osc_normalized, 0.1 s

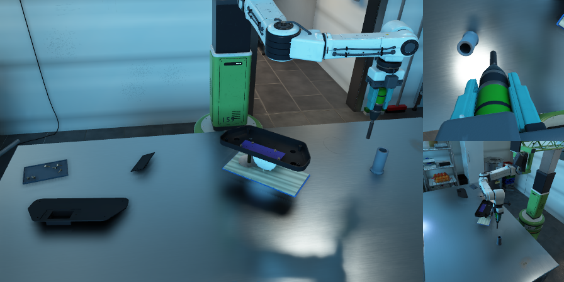R 732 327 270, 0 0 -100, -1 -100 0, 35. Base. Camera 1739 -351 844, -83 12 -55, 14 99 0

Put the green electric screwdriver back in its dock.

[0.014, 0.103, -0.030, 0.000, 0.000, 0.000, 0.99, 0.000, 0.000, 0.000]
